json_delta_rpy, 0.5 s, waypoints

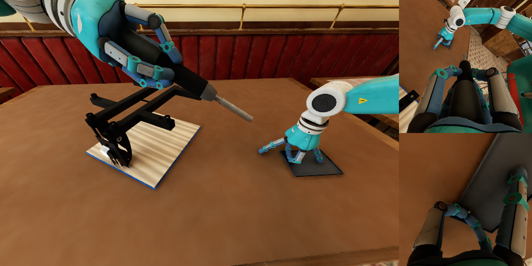R 494 -217 762, 0 0 -100, -100 1 0, 0, tips 0 -5 110, 92 0 113, 0 6 111, -88 0 115. L 363 107 1058, 0 -89 -45, 0 -45 89, 22, tips 0 17 122, 17 0 123, 0 -18 122, -17 0 123. Base. Head 12 42. Camera 158 18 1122, 73 16 -67, 21 -98 0

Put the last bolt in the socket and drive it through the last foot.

{"right": {"position": {"x": -0.9, "y": -0.2, "z": -1.8}, "rotation": {"roll": 0.2, "pitch": 0.1, "yaw": -0.1}, "thumb": {"thumb_x": 0.0, "thumb_y": 7.0, "thumb_z": -5.0}, "index": {"index_x": -6.1, "index_y": 0.0, "index_z": 4.2}, "middle": {"middle_x": 0.0, "middle_y": -12.0, "middle_z": -9.0}, "ring": {"ring_x": 7.1, "ring_y": 0.0, "ring_z": 5.0}}, "left": {"position": {"x": 0.2, "y": 0.0, "z": 0.6}, "rotation": {"roll": -0.1, "pitch": 0.0, "yaw": 0.0}, "grip": 0.06, "thumb": {"thumb_x": 1.0, "thumb_y": -26.0, "thumb_z": -17.5}, "index": {"index_x": -42.0, "index_y": -6.0, "index_z": -39.0}, "middle": {"middle_x": 3.0, "middle_y": 40.0, "middle_z": -33.5}, "ring": {"ring_x": 40.0, "ring_y": -6.0, "ring_z": -35.0}}, "head": {"pan": 0.1, "tilt": -0.1}}
